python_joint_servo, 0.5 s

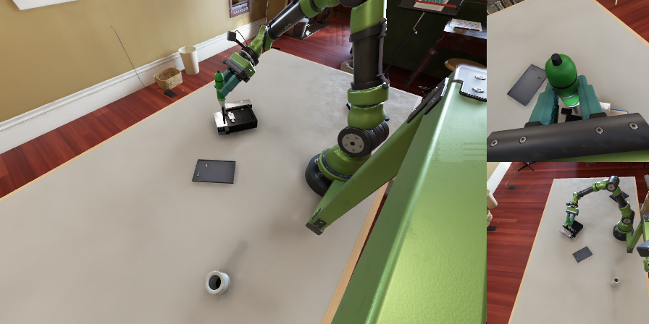R joints 13 25 -3 103 39 84 35, 453 62 199, 24 79 -56, 96 -29 -1, 31. Camera 27 444 537, 38 -45 -81, -76 -65 0
arm.servo_j([0.226, 0.430, -0.055, 1.791, 0.684, 1.459, 0.608])
arm.gripper.move(0.031)

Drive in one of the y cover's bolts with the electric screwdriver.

arm.servo_j([0.219, 0.434, -0.058, 1.800, 0.685, 1.431, 0.607])
arm.gripper.move(0.000)
